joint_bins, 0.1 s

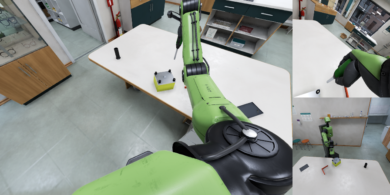R joints 61 30 65 -96 27, 654 -473 1078, 1 3 -100, 66 -75 -1, 28, tips 15 23 124, 23 66 125, 6 67 125, -10 43 55. Torso joints 691. Base. Head -22 56. Camera 115 -29 1435, 52 -21 -83, -38 -93 0

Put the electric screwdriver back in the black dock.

129 126 128 127 129 35 128 128 128 128 128 128 128 128 128 128 128 128 128 152 128 136 128 128
